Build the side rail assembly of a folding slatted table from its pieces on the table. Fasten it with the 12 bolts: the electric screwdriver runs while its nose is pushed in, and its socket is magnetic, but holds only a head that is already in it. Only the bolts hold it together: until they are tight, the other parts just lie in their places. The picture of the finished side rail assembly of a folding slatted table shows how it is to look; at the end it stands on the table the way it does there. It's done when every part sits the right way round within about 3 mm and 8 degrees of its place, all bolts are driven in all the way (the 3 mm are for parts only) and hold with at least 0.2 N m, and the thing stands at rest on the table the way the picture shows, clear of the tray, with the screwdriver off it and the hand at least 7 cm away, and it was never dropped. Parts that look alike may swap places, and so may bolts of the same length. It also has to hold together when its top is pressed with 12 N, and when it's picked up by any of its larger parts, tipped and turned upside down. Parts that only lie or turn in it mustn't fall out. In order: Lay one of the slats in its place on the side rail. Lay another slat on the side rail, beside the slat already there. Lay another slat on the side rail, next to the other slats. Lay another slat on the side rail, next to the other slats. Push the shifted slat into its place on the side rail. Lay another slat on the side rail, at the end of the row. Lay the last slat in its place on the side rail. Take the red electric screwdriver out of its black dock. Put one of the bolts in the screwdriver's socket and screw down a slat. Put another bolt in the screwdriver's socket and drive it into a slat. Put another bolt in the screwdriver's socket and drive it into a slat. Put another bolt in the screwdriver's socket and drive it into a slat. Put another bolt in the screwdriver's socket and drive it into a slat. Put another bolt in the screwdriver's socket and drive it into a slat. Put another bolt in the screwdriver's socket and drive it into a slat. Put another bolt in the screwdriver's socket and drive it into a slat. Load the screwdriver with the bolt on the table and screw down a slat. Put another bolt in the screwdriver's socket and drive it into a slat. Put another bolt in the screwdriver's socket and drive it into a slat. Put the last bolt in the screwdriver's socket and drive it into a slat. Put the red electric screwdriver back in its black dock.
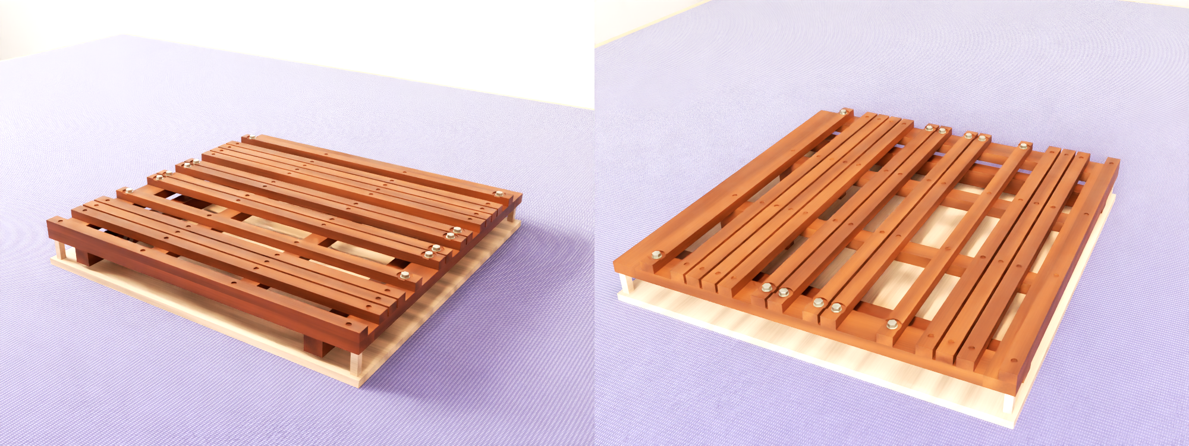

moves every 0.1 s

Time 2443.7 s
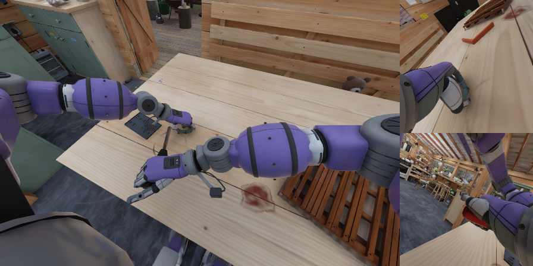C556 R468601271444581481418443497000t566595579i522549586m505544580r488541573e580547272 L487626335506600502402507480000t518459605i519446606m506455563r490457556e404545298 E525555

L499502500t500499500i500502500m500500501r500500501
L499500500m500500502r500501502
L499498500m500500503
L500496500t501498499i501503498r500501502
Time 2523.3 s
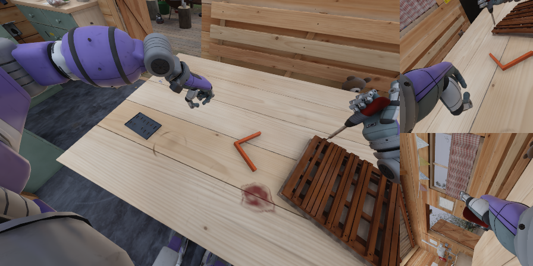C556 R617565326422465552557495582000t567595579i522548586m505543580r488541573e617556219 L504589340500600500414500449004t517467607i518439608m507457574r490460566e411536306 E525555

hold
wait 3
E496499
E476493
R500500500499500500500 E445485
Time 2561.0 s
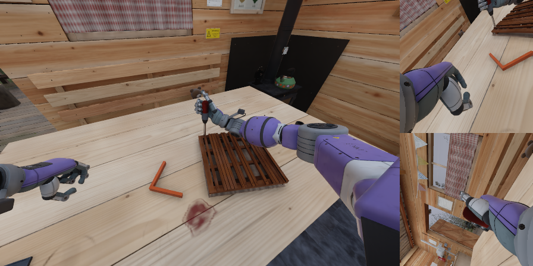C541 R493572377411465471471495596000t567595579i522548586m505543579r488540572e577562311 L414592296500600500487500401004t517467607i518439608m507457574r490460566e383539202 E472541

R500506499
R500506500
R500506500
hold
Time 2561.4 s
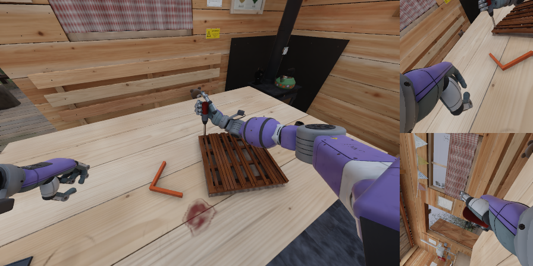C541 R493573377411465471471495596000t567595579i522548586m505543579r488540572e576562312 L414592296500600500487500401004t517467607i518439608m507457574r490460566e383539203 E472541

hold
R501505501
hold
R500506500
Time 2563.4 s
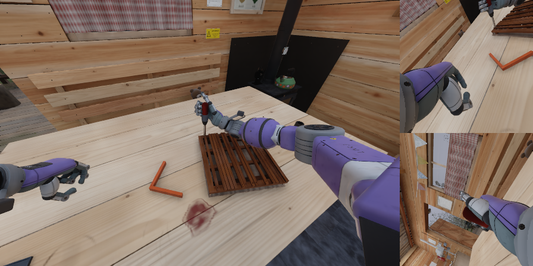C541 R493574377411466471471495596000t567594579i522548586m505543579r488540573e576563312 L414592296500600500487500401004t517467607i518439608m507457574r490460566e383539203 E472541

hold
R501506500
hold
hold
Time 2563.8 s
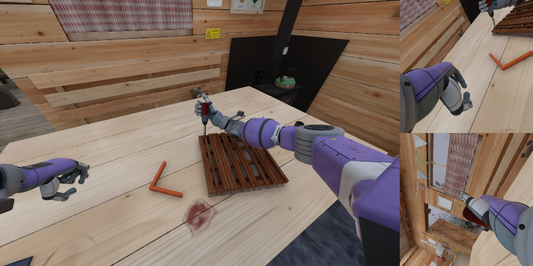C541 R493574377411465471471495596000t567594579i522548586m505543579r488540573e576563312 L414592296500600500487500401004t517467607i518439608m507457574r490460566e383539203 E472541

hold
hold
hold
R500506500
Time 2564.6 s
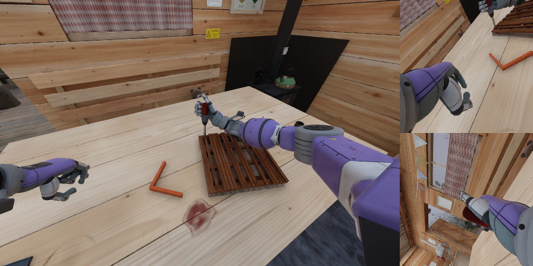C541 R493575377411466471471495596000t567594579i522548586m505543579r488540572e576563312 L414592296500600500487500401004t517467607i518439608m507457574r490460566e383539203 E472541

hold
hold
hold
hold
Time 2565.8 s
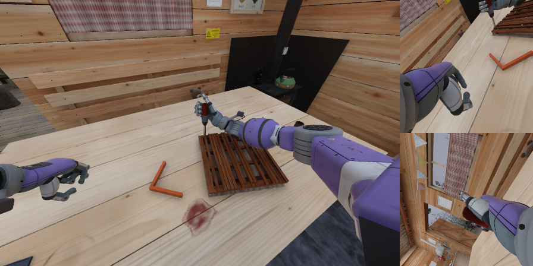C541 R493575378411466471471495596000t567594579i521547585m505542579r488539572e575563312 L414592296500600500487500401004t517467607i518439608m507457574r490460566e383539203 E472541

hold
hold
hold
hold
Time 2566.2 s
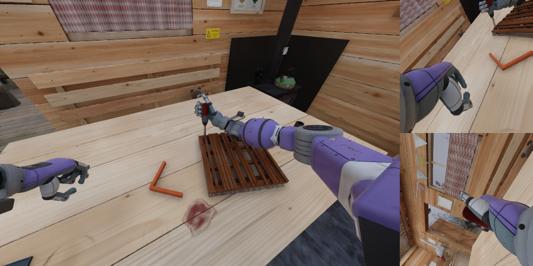C541 R493575378411466471471495596000t568594579i521547585m505542579r488539572e576563312 L414592296500600500487500401004t517467607i518439608m507457574r490460566e383539203 E472541

hold
hold
Re495536481
hold
Rr500501494
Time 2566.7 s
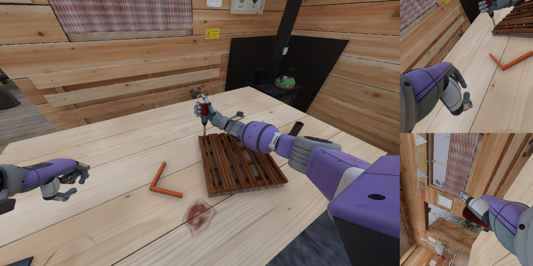C541 R493576377411466470470495595000t568594579i521546585m505542579r488539572e575570308 L414593296500600500487500401004t517467607i518439608m507457574r490460566e383540203 E472541

hold
Rm500501492
R501504500499500500500i500499493m500501492r500502493
R501501499499497500500
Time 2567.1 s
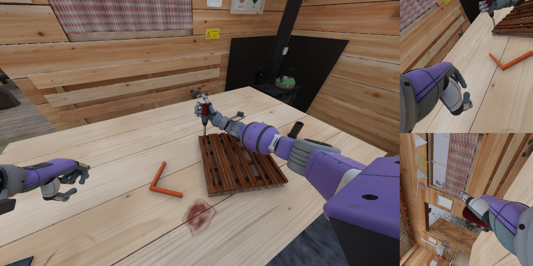C541 R493575377411466470469495595000t568594579i521546585m505541579r489538572e575572307 L414593296500600500487500401004t517467607i518439608m507457574r490460566e383540203 E472541

R501500499499495500500
R501502499499495500500
R501502499499498500500
R500502500499502500500
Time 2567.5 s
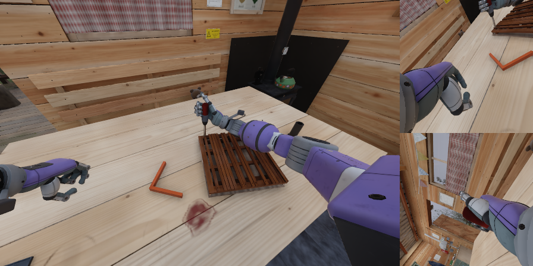C541 R493575377413465466465495594000t568594579i521546585m505541579r489538572e573571308 L414593296500600500487500401004t517467607i518439608m507457574r490460566e383540203 E472541

R500501501
R500500501
R500498500500501500500
R500497500
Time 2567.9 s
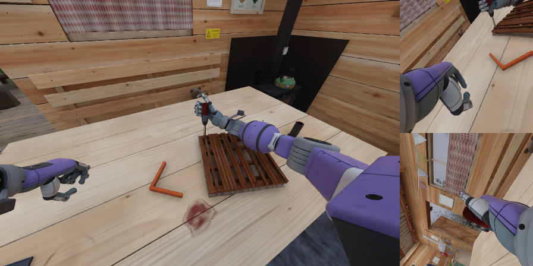C541 R493575377412465467467495594000t567594579i521546585m505541579r489538572e574571308 L414593296500600500487500401004t517467607i518439608m507457574r490460566e383540203 E472541

hold
R500497500
hold
R500499499
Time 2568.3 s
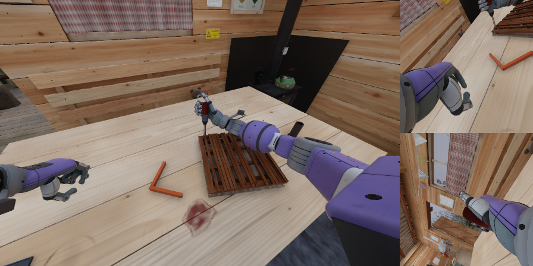C541 R493574377412465468467495594000t567594579i521546585m505541579r489538572e574571308 L414593296500600500487500401004t517467607i518439608m507457574r490460566e383540203 E472541

L500500500
hold
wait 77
R500497500 L498500497500497500500
R500490500 L492502491500491501500
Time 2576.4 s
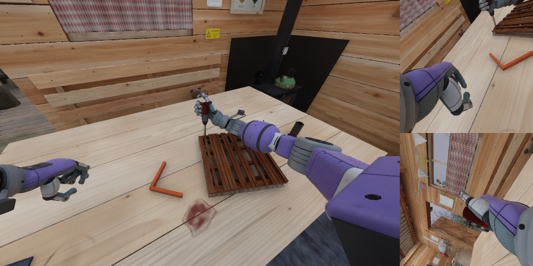C541 R493574377412465468467495594000t567594579i521546585m505541579r489538572e575571307 L413593296500600500488500401004t517467607i518439608m507457574r490460566e383540202 E472541

R500481499 L486504483500483501500
R499472495502500499500 L479506474500475501500t500499500i500501500
R496471486506501497500 L474507469500469501500
R491486470513502495500 L472506467500467501500
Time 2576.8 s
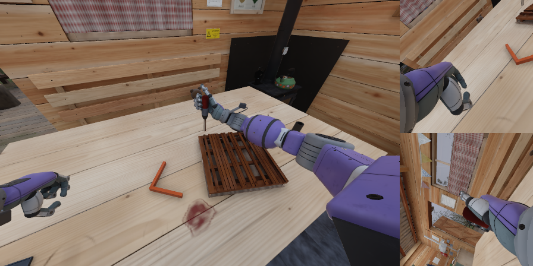C541 R492564374412467467468492594000t567594579i521546585m505541579r489538572e580567307 L405595286498600500521500402003t517466607i518440608m507457574r490460566e383539192 E472541

R487503457519502493500 L473506466500467501500
R485512451521501492500 L474507466500467501500
R484513451522500493500 L474507466500467501500
R484514450522498493500 L473507466499467502500t500498499i500503499m500500499r500500499
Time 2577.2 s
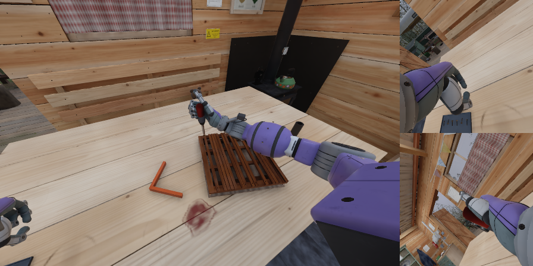C541 R486568355408487462468469589000t567594579i521546585m505541579r489538572e587570300 L394598272497600500564502423002t517466607i518440608m507457574r490460566e385538182 E472541

R484514450522497494500 L473506466499467502500t501495498i501505498m500500497r500500497
R485512450521496494500 L475507467500467502500t500501500i500499500m500500499r500500499
R486511449521495494500 L475508468501467502500t500501501i500498501m499499501r500500501
R486511449521494494500 L473508468500467501500
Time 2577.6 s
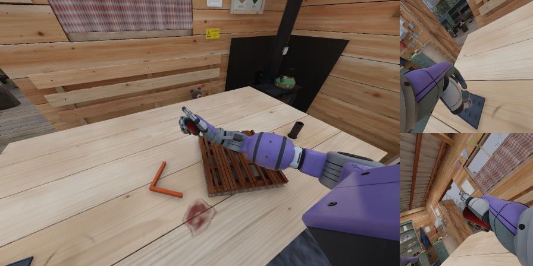C541 R480574333410507457460446574000t567594579i521546585m505541579r489538572e591573295 L383600258495600499592504462001t517465606i519441607m506457573r490460565e386538177 E472541

R485511450521493494500 L472507467500467501500
R483512450521492494500 L473506468500467502500i500501500
R482513449520490494500 L473507468501467502500
R483512449519489495500 L474510469501468502500
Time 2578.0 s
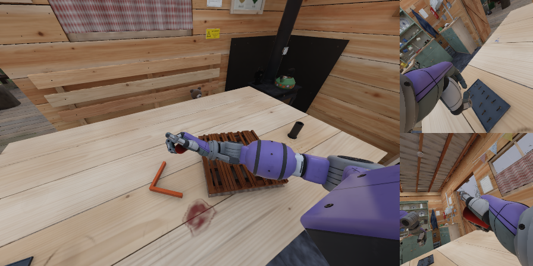C541 R473580312416527452449431551000t567594579i521546585m505541579r489538572e591574294 L371603244494600498599506510002t517465607i519441608m506456574r490460566e387537175 E472541

R484512452519489495500 L478516473501472502500
R484513450519488495500 L487525481500481501500
R483513450518487495500 L494530490500491500500
R483513451517486495500 L498528497
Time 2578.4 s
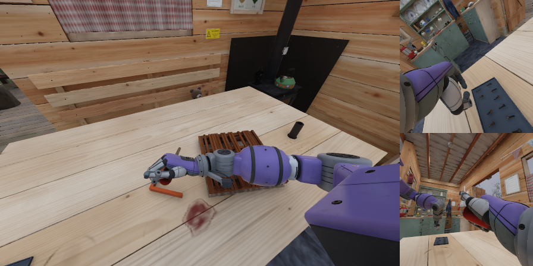C541 R467586291427545449438424522000t567594579i521546585m505541579r489538572e587574298 L365612236493600498592507538002t517465607i519441608m506456574r490460566e387539176 E472541

R484513451516485495500 L499521500e498504508
R484513450515484495500 L500510501
R483512450515484496500
R481512449514483496500
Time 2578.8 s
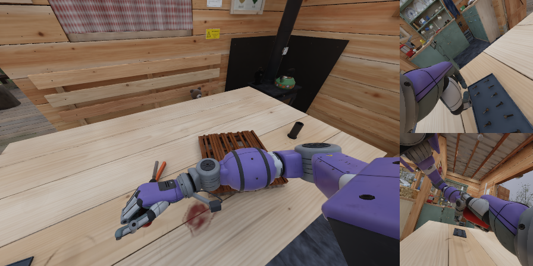C541 R461592272439558446433426495000t567594579i521546585m505541579r489538572e576573306 L365618236493600498592507538002t517465607i519441608m506456574r490460566e386541178 E472541

R480512448513482495500
R481512450512481495500
R482513452511481496500
R483513452511481496500
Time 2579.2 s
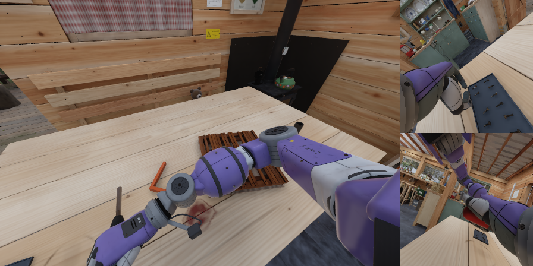C541 R453598248459571443436433462000t567594579i521546585m505541579r489538572e552567315 L365618236493600497592507538002t517465607i519441608m506456574r490460566e386541178 E472541

R483513452510481496500
R483512455508482497500
R485510463506485497500
R490507473504489498500
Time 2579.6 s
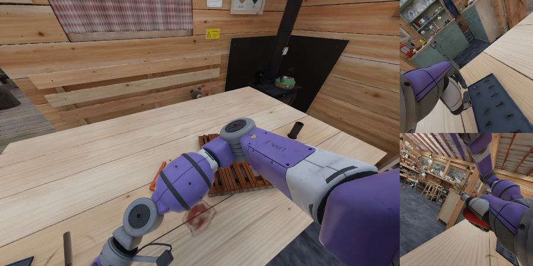C541 R447604229477579443446441440000t567594579i521546585m505541579r489538572e526563315 L365618236493600497592507538002t517465607i519441608m506456574r490460566e386541178 E472541

R493504483503493499500
hold
R499500499501499500500
hold
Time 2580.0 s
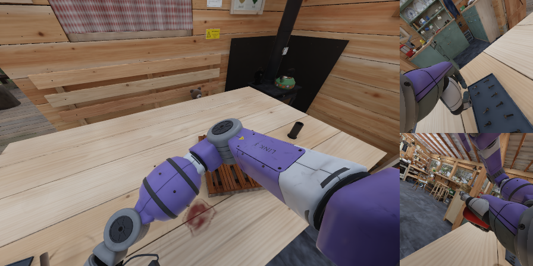C541 R445606224482581444450443435000t567594579i521546585m505541579r489538572e519562313 L365618236493600498592507538002t517465607i519441608m506456574r490460566e386541178 E472541

R500499500
hold
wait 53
L500502500500500501500
L499508502499500503500
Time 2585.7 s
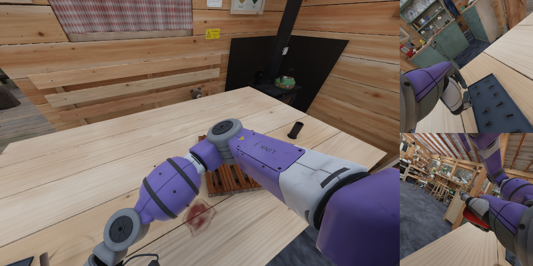C541 R445606224482581444450443435000t567594579i521546585m505541579r489538572e519562313 L365618236493600498592508538002t517465607i519441608m506456574r490460566e386541178 E472541

L499514504498500504500
L498517505498500505500
L498517504498500505500
L499514502
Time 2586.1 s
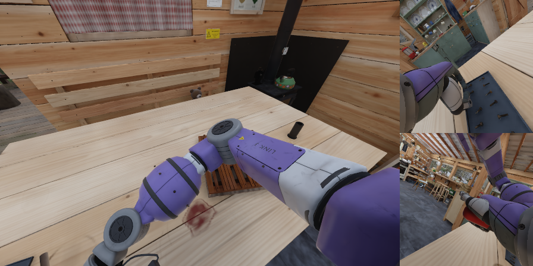C541 R445606224482581444450443435000t567594579i521546585m505541579r489538572e519562313 L364625238486599495592515537002t517465607i519441608m506456574r490460566e386545184 E472541

L500512500499500502500
L500509500
L500507500
L500506500
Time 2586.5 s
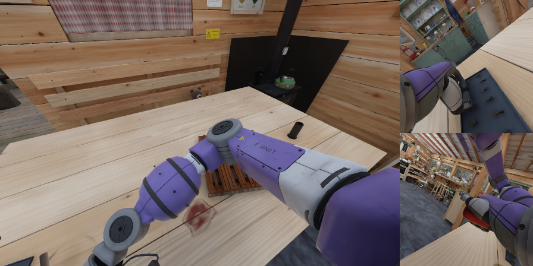C541 R445605224482581444450443435000t567594579i521546585m505541579r489538572e519562313 L363629238484599494591517537001t517465607i519441608m506456574r490460566e386548186 E472541

L500505499
Lt500500501
L499504499
hold
Lt501501502
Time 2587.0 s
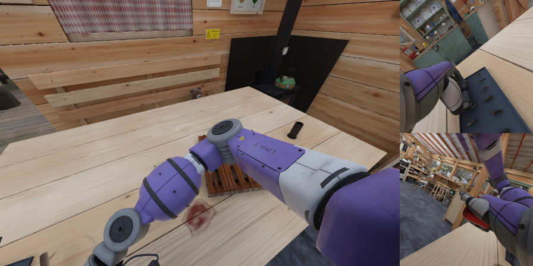C541 R445606224482581444450443435000t567594579i521546585m505541579r489538572e519562313 L363629238485599494591516537000t517464605i519441608m506456574r490460566e385548186 E472541

Lt501502502
hold
Lt501502503
hold
Lt501499502i500502500
Lt501500500i500502499
Lt501497499i501504498m501500497r500499498
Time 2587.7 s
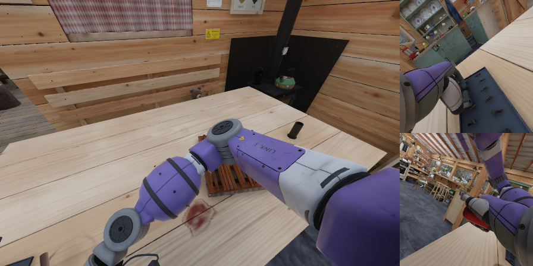C541 R445605224482581444450443435000t567594579i521546585m505541579r489538572e519562313 L363629238485599494591516537000t517463605i519442608m506456574r490460566e385548186 E472541

Lt501496498i501506497r500500497
Lm500500497r500500497
Lt501496499m500500497r500500497
Lt500499501i499500501m500500497r500500497
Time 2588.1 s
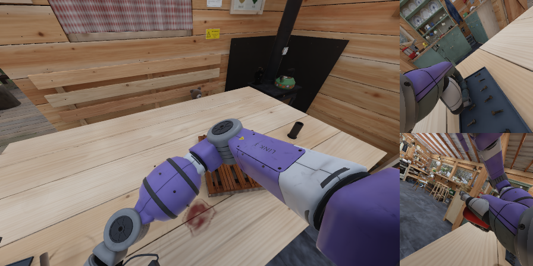C541 R445605224482581444450443435000t567594579i521546585m505541579r489538572e519562313 L363629238485599494591516537000t518461604i519447605m506456571r490460563e385548186 E472541

Lm500500497
Lt500498500i500500501m500500497r500499498
Lt500497500i500502500
Li501503499m500500498r500499499
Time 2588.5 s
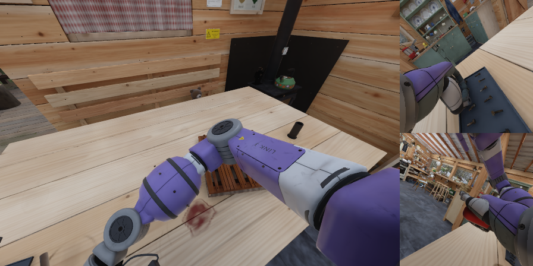C541 R445605224482581444450443435000t567594579i521546585m505541579r489538572e519562313 L363630238485599494591516537000t517460604i519446607m507456567r490459559e385548186 E472541

Lt501496499i501504498r500499498
Lt501496499i501504498m500499498
Lm500499498r500499498
Lt501498500i500502499m500500499
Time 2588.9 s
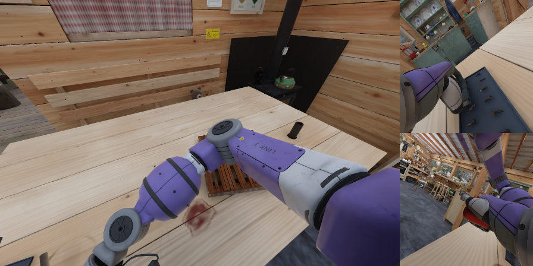C541 R445605224482581444450443435000t567594579i521546585m505541579r489538572e519562313 L363630238485599494591516537000t517460604i519447607m506455564r490458557e385548186 E472541

Lm500501501r500500501
Lm500501502
Lm500500502r500501502
hold
Lm500500501
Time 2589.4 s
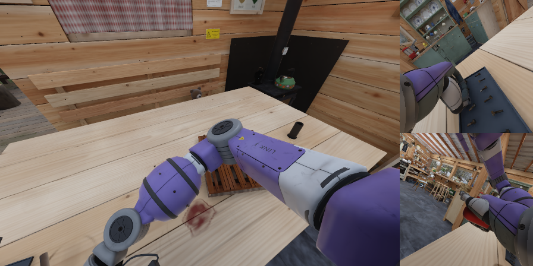C541 R445605224482581444450443435000t567594579i521546585m505541579r489538572e519562313 L363630238485599494591516537000t517460605i519446607m507456566r490458559e385548186 E472541

L500501499
L500499499
L500497499
R500499500501500501500 L500494500
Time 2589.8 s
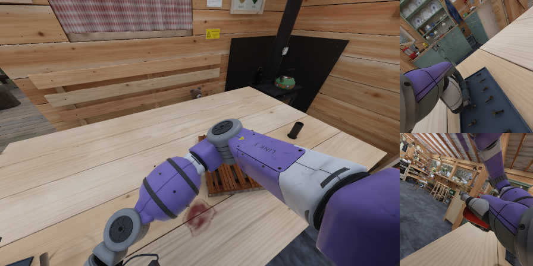C541 R445605224482581444450443435000t567594579i521546585m505541579r489538572e519562313 L364629238485599494591516537000t518460605i519446607m507456567r490458559e386548186 E472541

L500492500i500503498
L500492500t500497499i501504498
L500495500m500500499r500499499
Lt500496498i501505497m500499498r500499498
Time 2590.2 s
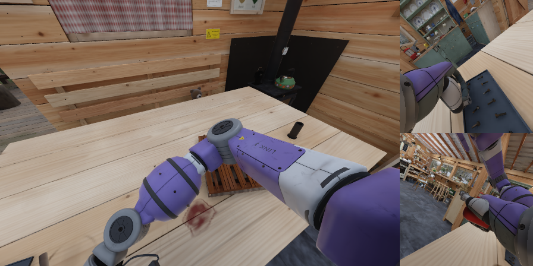C541 R445605224481581444450443435000t567594579i521546585m505541579r489538572e519562313 L364626238485599494591517537000t518459605i519447607m507456566r490458559e386547185 E472541

Lt500495498
Lm500499498r500499498
Lm500500498
hold
Li501506497
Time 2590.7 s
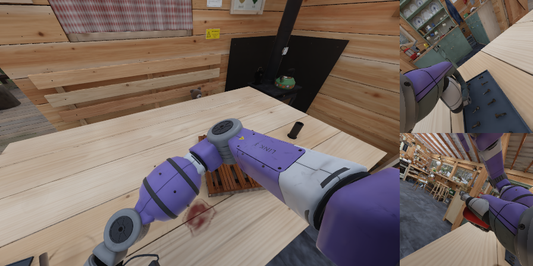C541 R445605224481581444450443435000t567594579i521546585m505541579r489538572e519562313 L364626238485599494591517537000t518459605i519447607m507455563r490457556e386547185 E472541

hold
hold
E510500
E533502
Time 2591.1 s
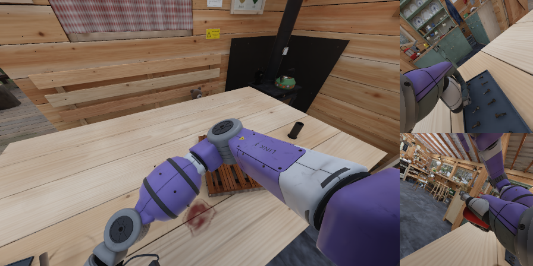C541 R445605224481581444450443435000t567594579i521546585m505541579r489538572e519562313 L364626238485599494591517537000t518459606i519447608m507455563r490457556e385547185 E473541

E566503
E599505
E625506
E641507
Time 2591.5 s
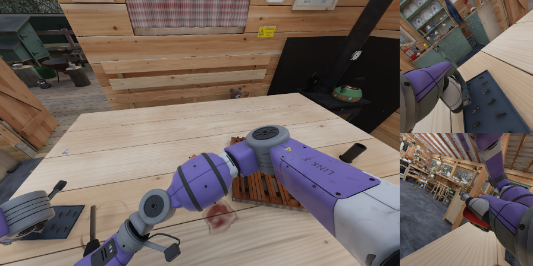C541 R446603240466581452433443452000t567594579i521546585m505541579r489538572e542559304 L372623277483599499598517509000t518459606i519447608m507455563r490457556e377544220 E493542

E644507
E635507
E612506
E581504
